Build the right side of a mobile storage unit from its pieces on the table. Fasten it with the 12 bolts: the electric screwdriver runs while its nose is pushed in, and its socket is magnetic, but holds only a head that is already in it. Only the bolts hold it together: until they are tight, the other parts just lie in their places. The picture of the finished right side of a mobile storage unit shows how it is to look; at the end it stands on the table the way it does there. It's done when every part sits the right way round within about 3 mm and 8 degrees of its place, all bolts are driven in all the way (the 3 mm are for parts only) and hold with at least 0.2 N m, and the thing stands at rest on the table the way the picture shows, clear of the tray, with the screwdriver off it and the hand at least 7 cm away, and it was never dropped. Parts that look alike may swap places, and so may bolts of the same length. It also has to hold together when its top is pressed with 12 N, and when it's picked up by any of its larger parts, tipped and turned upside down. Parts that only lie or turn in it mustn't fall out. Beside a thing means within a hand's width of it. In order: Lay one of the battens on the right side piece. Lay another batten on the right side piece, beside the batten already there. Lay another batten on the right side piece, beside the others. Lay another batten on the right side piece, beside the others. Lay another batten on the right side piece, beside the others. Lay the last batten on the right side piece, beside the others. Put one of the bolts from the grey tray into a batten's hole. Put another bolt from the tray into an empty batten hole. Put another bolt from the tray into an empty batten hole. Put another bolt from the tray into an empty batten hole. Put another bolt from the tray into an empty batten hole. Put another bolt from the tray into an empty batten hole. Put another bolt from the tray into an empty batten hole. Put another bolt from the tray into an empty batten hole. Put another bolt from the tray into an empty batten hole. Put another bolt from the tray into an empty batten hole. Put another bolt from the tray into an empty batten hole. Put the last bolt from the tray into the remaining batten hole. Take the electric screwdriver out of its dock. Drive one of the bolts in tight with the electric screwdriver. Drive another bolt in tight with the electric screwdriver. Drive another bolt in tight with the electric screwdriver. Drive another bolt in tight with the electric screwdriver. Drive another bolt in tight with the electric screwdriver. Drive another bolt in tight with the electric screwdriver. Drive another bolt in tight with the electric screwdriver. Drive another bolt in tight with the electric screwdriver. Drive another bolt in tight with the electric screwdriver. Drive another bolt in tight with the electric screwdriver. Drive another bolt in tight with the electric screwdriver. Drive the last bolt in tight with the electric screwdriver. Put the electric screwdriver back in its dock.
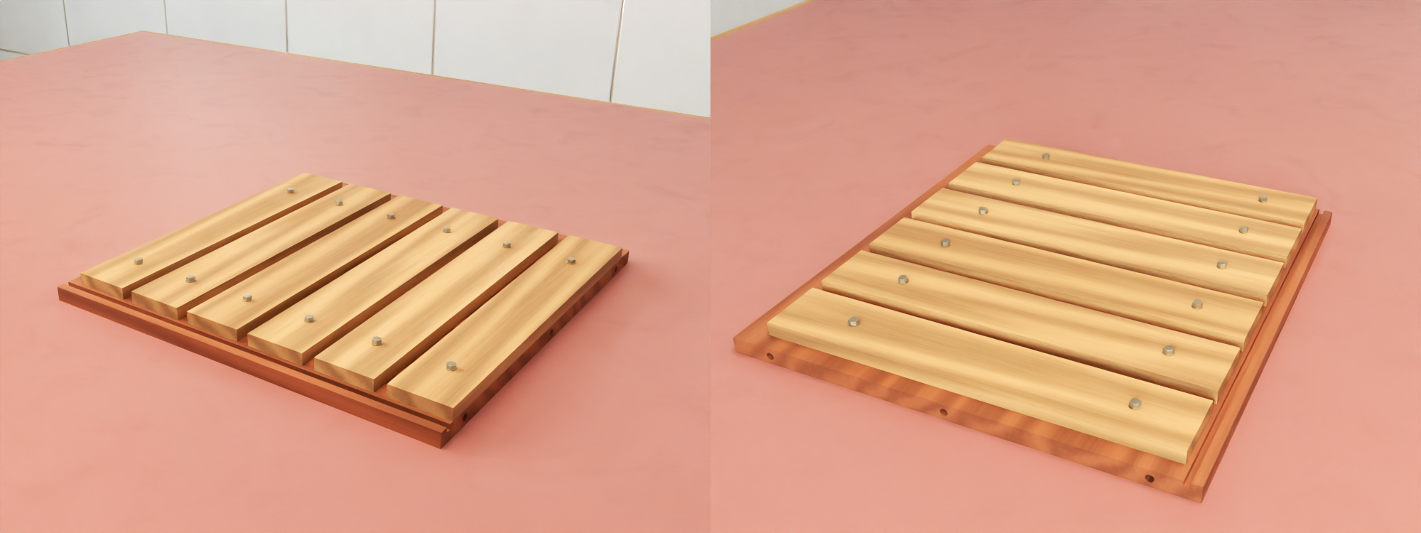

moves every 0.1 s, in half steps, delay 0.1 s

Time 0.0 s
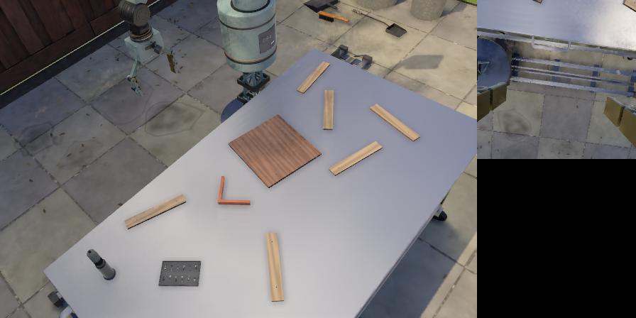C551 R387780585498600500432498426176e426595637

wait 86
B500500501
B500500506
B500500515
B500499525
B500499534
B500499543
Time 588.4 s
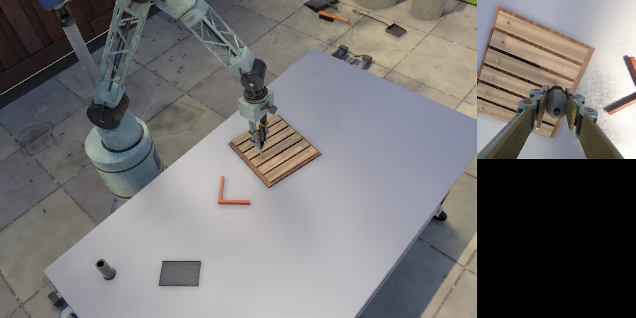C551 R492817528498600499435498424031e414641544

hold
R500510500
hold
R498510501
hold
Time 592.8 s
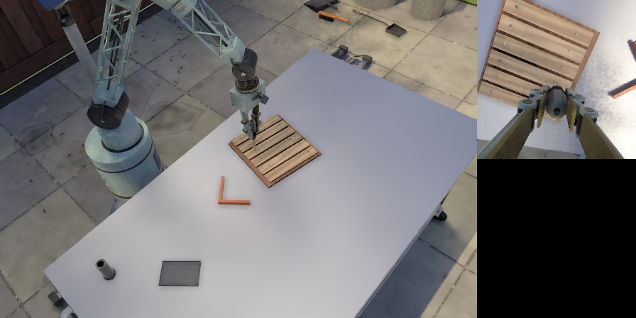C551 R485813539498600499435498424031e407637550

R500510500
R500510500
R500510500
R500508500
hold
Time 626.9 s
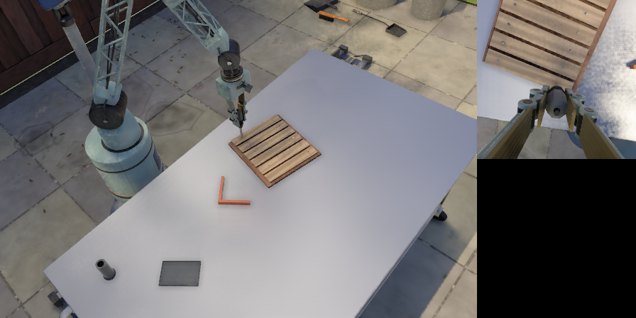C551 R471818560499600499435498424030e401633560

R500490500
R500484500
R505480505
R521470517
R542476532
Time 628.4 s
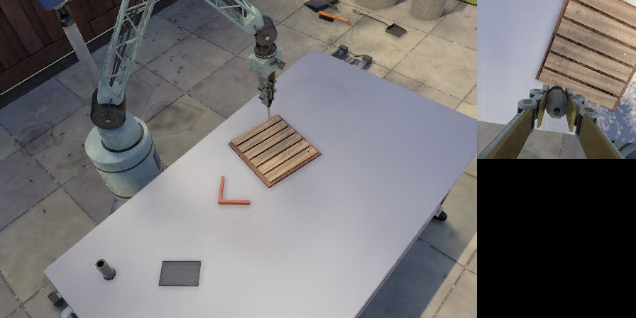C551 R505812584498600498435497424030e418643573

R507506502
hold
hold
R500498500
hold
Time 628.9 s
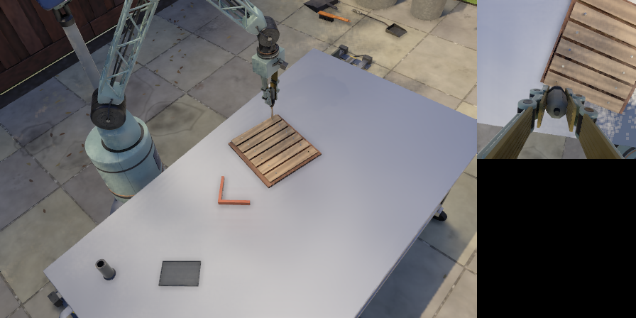C551 R507813585499600499435499424030e420644573

hold
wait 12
R501498498
hold
R501498498
hold
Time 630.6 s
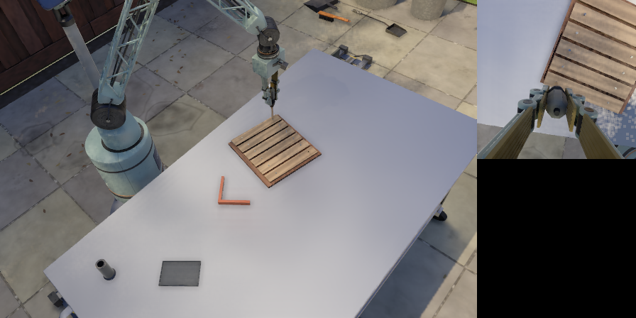C551 R507813585499600499435498424030e420645573

hold
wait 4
R500504500
R500508500
R500512500
R500510500
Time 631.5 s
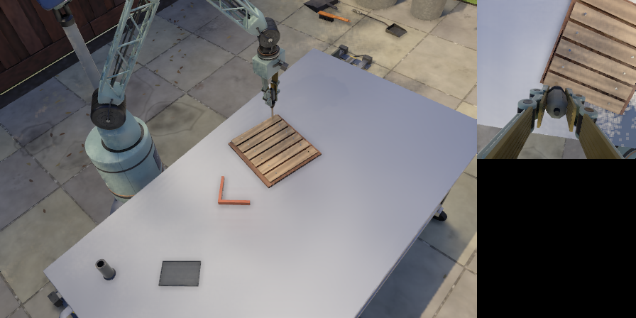C551 R507815585499600499435498424030e421645573

R500514500
hold
hold
hold
hold
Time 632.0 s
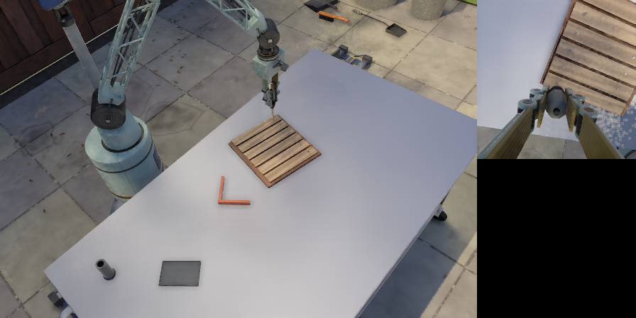C551 R507816585499600499435498424030e422645573

R499508498
hold
hold
R498508501
hold
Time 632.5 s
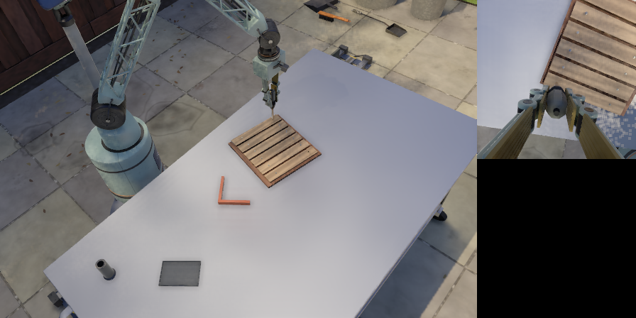C551 R507816585499600499435499424030e422646573

hold
hold
R499510498
hold
hold
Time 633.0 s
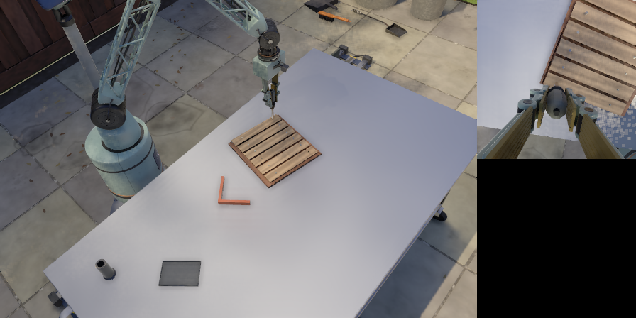C551 R507816585499600499435499424030e422646573

R498508501
R498510501
hold
hold
hold
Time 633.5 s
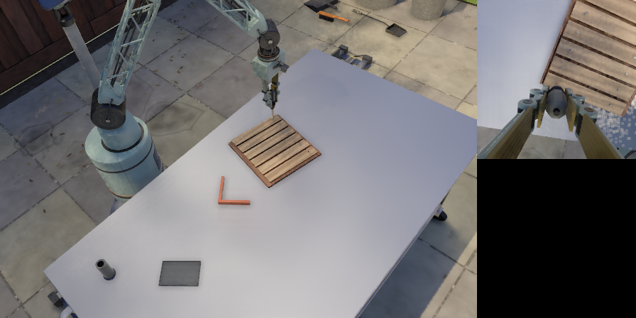C551 R507817585499600499435499424030e422646573

hold
hold
R498510501
hold
hold
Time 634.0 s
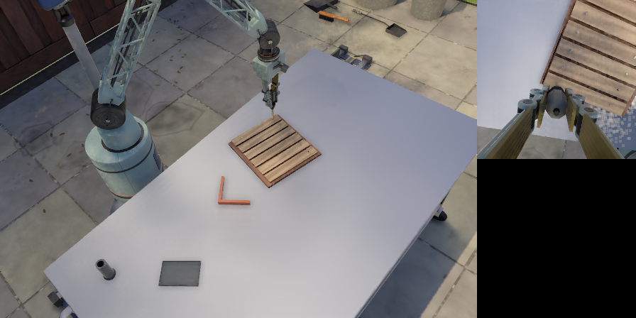C551 R507817585499600499435499424030e423646573

R499510498
hold
hold
R498510501
hold
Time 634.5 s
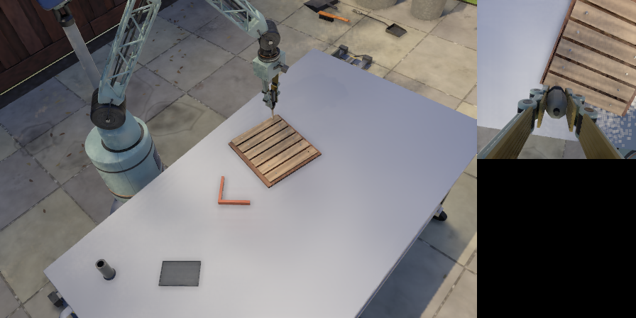C551 R508817585499600499435499424030e423646573

hold
hold
hold
hold
R500510500
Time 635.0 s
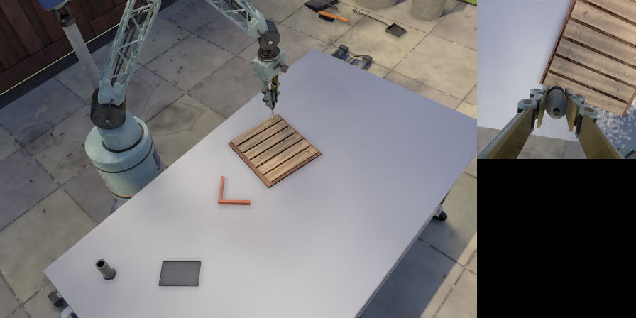C551 R507817585499600499435499424030e423646573

hold
hold
R498510499
hold
hold
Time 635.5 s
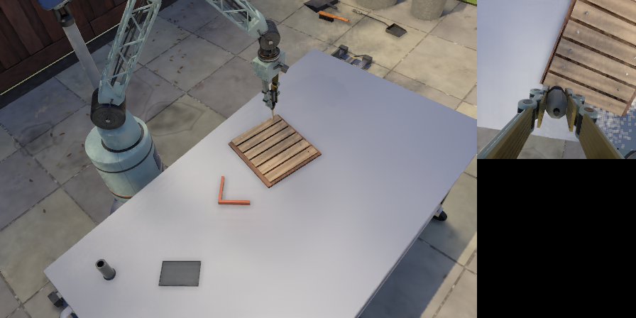C551 R507817585499600499435499424030e423646573

R500510500
R500510500498500501500
hold
hold
R498510499
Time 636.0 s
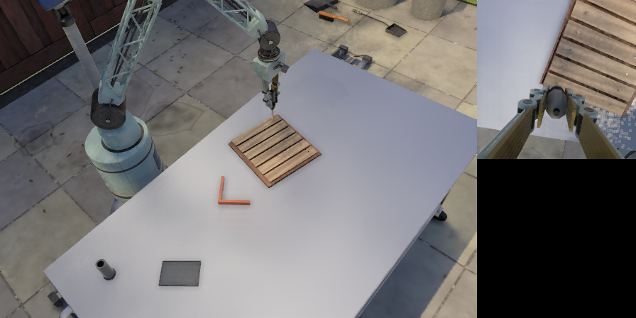C551 R508817585499600499435498424030e423646573

hold
hold
R500510500
hold
hold
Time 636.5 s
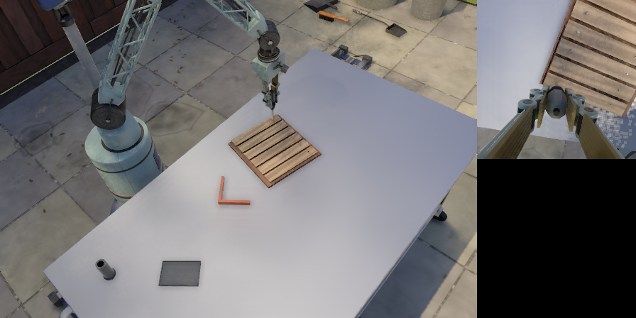C551 R507817585499600499435498424030e423646573

R498510499
R498512499
hold
R499510498
hold
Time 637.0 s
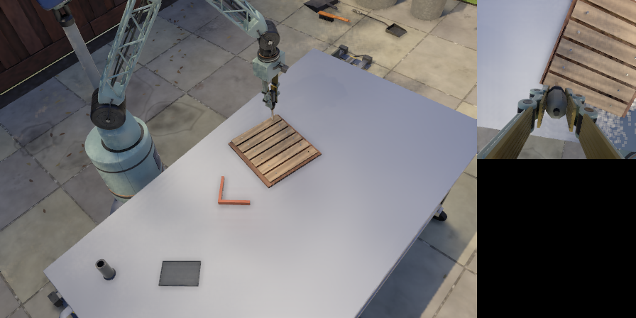C551 R507818585499600499435499424030e423646573

hold
hold
hold
hold
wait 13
R500502500
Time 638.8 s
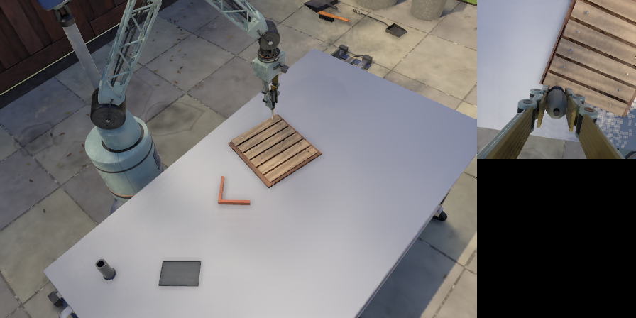C551 R507818585499600499435499424030e423646573

R500494500
R498486501
R501484496
R510474483
R522474467
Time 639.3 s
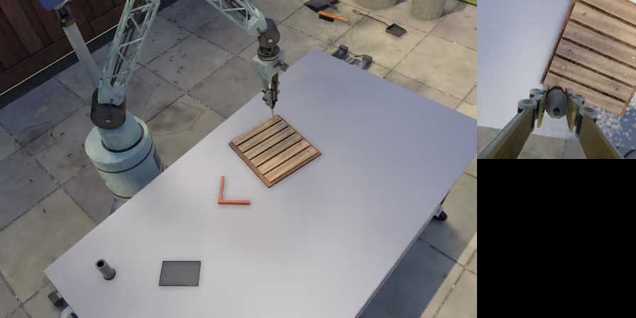C551 R508815584499600498435498424030e422645573

R529482456
R529494456
R522504467
R513508482
R506508492
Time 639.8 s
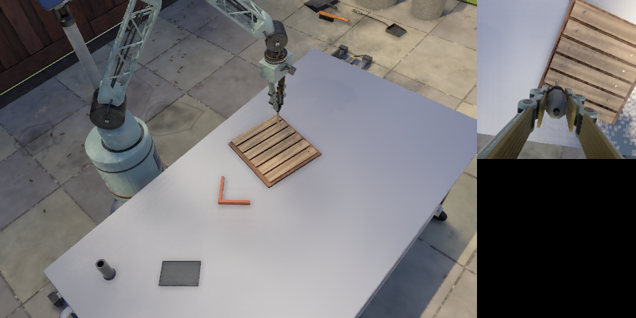C551 R514813575498600499435498424030e424646568

hold
hold
hold
hold
hold
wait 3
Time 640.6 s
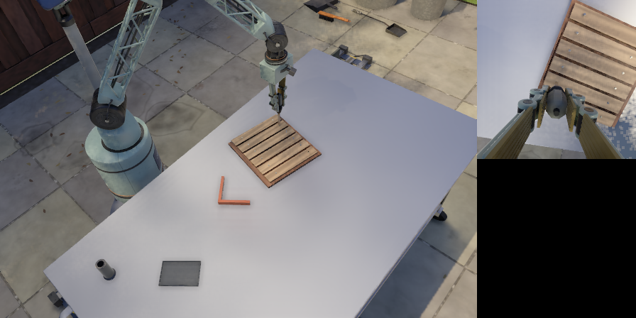C551 R514813574499600498435498424030e425647568

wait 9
R500500500
R500504500
R500510500
R500512500
R500510500
R500512500
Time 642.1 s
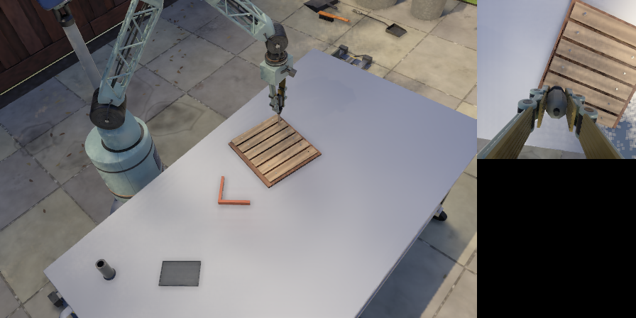C551 R514815575499600498435498424030e426647568

hold
hold
hold
hold
R499506498
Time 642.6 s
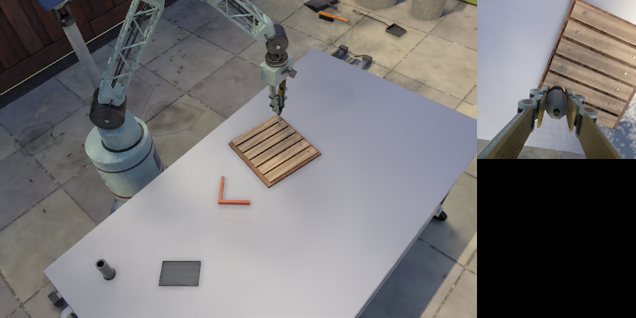C551 R514816575499600499435498424030e426648568

R499508498
R499510498
hold
hold
hold
